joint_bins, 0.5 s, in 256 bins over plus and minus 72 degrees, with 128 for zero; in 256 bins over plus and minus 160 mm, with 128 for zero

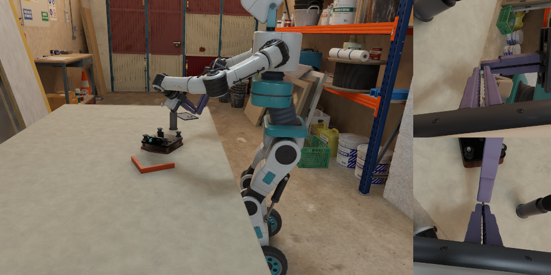R joints 67 19 -85 119 46 -76 -137, 388 84 119, 33 41 -85, 82 -57 4, 4. L joints 63 43 -72 80 -56 86 -6, 405 111 130, -44 -67 -60, -37 -47 80, 8. Torso joints 358. Base. Camera 131 1553 491, 13 -94 -32, -99 -15 4

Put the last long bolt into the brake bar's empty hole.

128 128 128 129 128 128 128 37 128 128 128 127 128 129 128 0 128 128 128 128
